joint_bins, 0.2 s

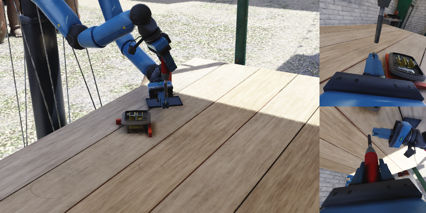R joints 3 42 76 26 -101 -52, 704 -149 238, 25 41 -88, -85 53 0, 38. L joints -24 26 47 97 -22 74, 676 -140 77, 67 -71 -23, -74 -68 -4, 3. Torso joints 660. Base. Camera 1514 -1475 740, -50 77 -39, 84 54 -2

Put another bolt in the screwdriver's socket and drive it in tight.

128 128 128 128 128 128 76 125 136 115 148 132 114 0 128 128 128 128
